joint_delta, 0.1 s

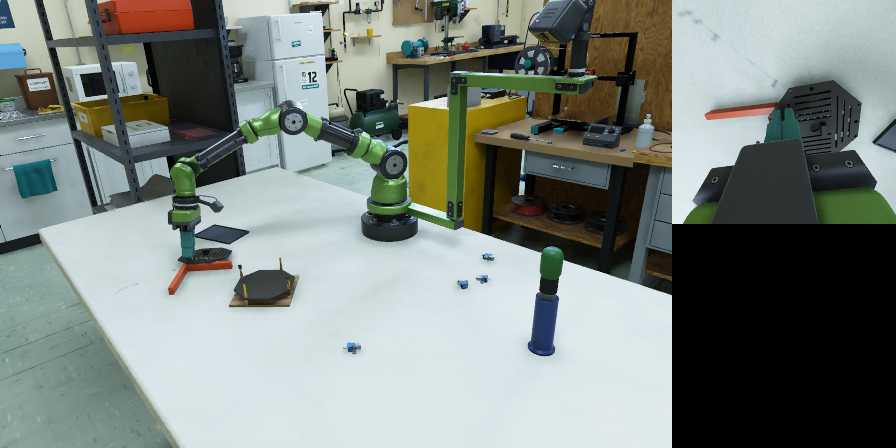R joints 19 55 -11 63 2 67 -14, 541 -223 44, 17 6 -98, -62 -77 -16, 5. Camera 946 965 590, -56 -73 -38, -77 63 -6

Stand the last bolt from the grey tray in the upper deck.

R499502499501500497502499
